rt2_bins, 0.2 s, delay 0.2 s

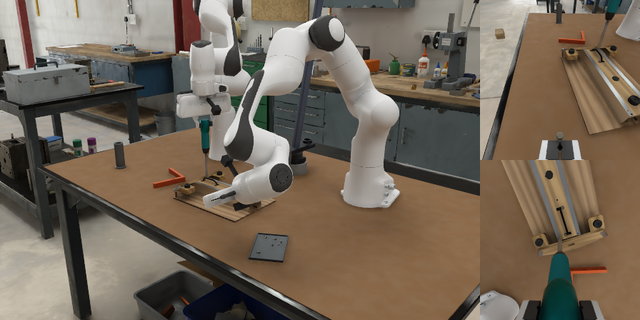R 380 -114 259, 0 0 -100, 97 -26 0, 35. L 576 197 134, -15 -87 -47, -99 15 4, 2. Camera 1456 1134 686, -67 -67 -33, -70 71 -1

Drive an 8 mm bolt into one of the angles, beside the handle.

0 128 128 128 128 128 128 254 126 109 129 112 130 122 255
